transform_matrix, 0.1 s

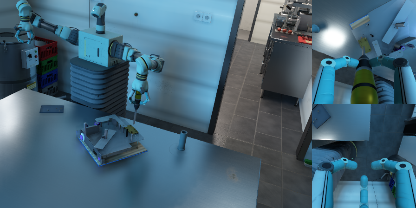R 356 -369 348, 0 0 -100, -34 -94 0, 36, tips 0 -26 133, 23 13 133, -22 13 133. L 446 604 256, 2 -6 -100, 94 -35 4, 28, tips 0 21 131, 17 -12 132, -22 -10 132. Base. Camera 1734 1353 1025, -80 -39 -46, -49 86 11
right matrix: 0.940 -0.340 -0.004 0.356 -0.340 -0.940 0.002 -0.369 -0.005 0.000 -1.000 0.348; gripper: 0.036; thumb: 0.000 -0.026 0.133; index: 0.023 0.013 0.133; middle: -0.022 0.013 0.133
left matrix: 0.354 0.935 0.024 0.446 0.934 -0.352 -0.059 0.604 -0.047 0.043 -0.998 0.256; gripper: 0.028; thumb: 0.000 0.021 0.131; index: 0.017 -0.012 0.132; middle: -0.022 -0.010 0.132
base: 0.000 0.000 0.000

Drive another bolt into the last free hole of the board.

right matrix: 0.940 -0.340 -0.005 0.356 -0.340 -0.940 0.003 -0.368 -0.006 -0.002 -1.000 0.348; index: 0.023 0.014 0.133
left matrix: 0.279 0.960 0.007 0.445 0.960 -0.279 -0.016 0.627 -0.013 0.011 -1.000 0.235; gripper: 0.013; thumb: 0.000 0.006 0.121; index: -0.005 -0.001 0.115; middle: 0.002 0.000 0.113
